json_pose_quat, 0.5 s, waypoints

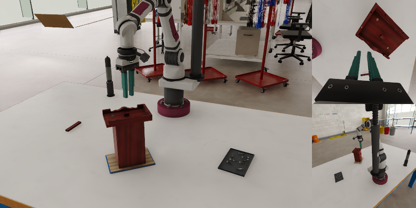R 401 -35 245, 2 -2 -100, 95 -31 2, 19. Camera 1274 463 649, -83 -37 -41, -40 92 -2
{"arm": {"position": [0.401, -0.035, 0.245], "rotation": [0.015, 0.810, 0.586, 0.000], "gripper": 0.019}}

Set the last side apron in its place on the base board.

{"arm": {"position": [0.381, -0.123, 0.198], "rotation": [0.006, 0.586, 0.810, -0.011], "gripper": 0.022}}
